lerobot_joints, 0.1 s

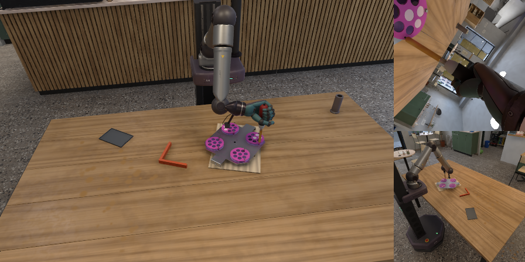R joints -3 50 -8 100 -82 -83 -56, 584 194 186, 75 64 -16, -65 76 -5, 0, tips 36 62 103, 20 35 72, 6 34 71, -9 31 66, -22 31 61. Torso joints 665. Base. Camera 1455 -187 877, -78 5 -62, 10 99 -4
{"j1.pos": -3.4, "j2.pos": 50.5, "j3.pos": -8.2, "j4.pos": 100.1, "j5.pos": -82.4, "j6.pos": -82.6, "j7.pos": -56.0, "grip.pos": 0, "thumb_x.pos": 35.9, "thumb_y.pos": 61.8, "thumb_z.pos": 103.4, "index_x.pos": 19.5, "index_y.pos": 34.6, "index_z.pos": 72.1, "middle_x.pos": 5.5, "middle_y.pos": 33.6, "middle_z.pos": 70.9, "ring_x.pos": -9.0, "ring_y.pos": 30.7, "ring_z.pos": 65.7, "little_x.pos": -22.1, "little_y.pos": 30.5, "little_z.pos": 61.4, "t1.pos": 664.9, "forward.pos": 0.0, "left.pos": 0.0, "turn_left.pos": 0.0}

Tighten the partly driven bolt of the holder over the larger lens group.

{"j1.pos": -3.5, "j2.pos": 50.8, "j3.pos": -8.2, "j4.pos": 99.8, "j5.pos": -82.4, "j6.pos": -82.3, "j7.pos": -55.8, "grip.pos": 0, "thumb_x.pos": 34.6, "thumb_y.pos": 64.3, "thumb_z.pos": 102.1, "index_x.pos": 19.6, "index_y.pos": 45.6, "index_z.pos": 56.1, "middle_x.pos": 6.0, "middle_y.pos": 43.7, "middle_z.pos": 59.0, "ring_x.pos": -9.1, "ring_y.pos": 41.6, "ring_z.pos": 53.4, "little_x.pos": -20.7, "little_y.pos": 39.6, "little_z.pos": 48.5, "t1.pos": 664.9, "forward.pos": 0.0, "left.pos": 0.0, "turn_left.pos": 0.0}
